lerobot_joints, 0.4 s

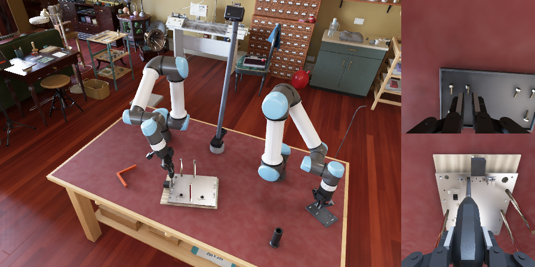R joints 15 5 107 109 70 -96, 481 -88 214, -11 32 -94, -94 -34 0, 32. L joints -83 -6 147 140 90 -114, 225 707 40, 0 0 -100, 50 86 0, 10. Camera 1371 488 1252, -72 -33 -61, -42 91 2
{"right_j1.pos": 14.6, "right_j2.pos": 4.7, "right_j3.pos": 106.7, "right_j4.pos": 109.3, "right_j5.pos": 70.1, "right_j6.pos": -95.6, "right_grip.pos": 37, "left_j1.pos": -83.5, "left_j2.pos": -6.2, "left_j3.pos": 146.9, "left_j4.pos": 139.8, "left_j5.pos": 89.9, "left_j6.pos": -113.7, "left_grip.pos": 12}

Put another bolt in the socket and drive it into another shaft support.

{"right_j1.pos": 14.6, "right_j2.pos": 4.7, "right_j3.pos": 107.0, "right_j4.pos": 109.8, "right_j5.pos": 70.1, "right_j6.pos": -95.6, "right_grip.pos": 26, "left_j1.pos": -83.5, "left_j2.pos": -6.0, "left_j3.pos": 147.0, "left_j4.pos": 140.1, "left_j5.pos": 89.9, "left_j6.pos": -113.6, "left_grip.pos": 12}
